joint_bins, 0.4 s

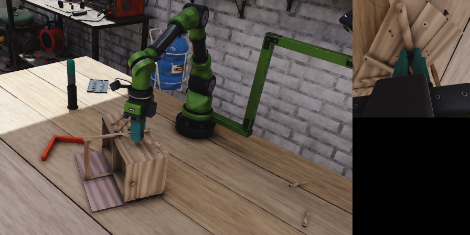R joints -7 22 5 89 -25 81 -121, 436 79 190, 0 1 -100, 94 33 0, 11. Camera 1016 626 708, -71 -51 -49, -63 77 12

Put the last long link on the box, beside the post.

128 129 128 130 129 124 130 20
